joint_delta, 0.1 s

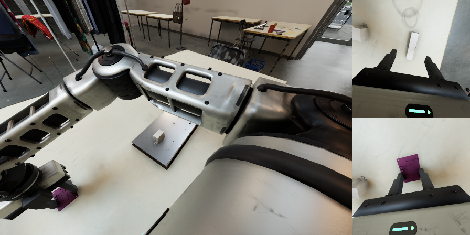R joints 94 -13 -110 74 -80 71 79, 379 135 17, 0 0 -100, 10 -99 0, 41. L joints 104 77 -107 96 -87 87 2, 414 435 94, 0 0 -100, 28 96 0, 75. Torso joints 309. Base. Head -43 46. Camera 99 -55 423, 51 -48 -72, -69 -73 0

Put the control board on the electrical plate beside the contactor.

R516507512511509511501490 L500500500500500500501500 E500500
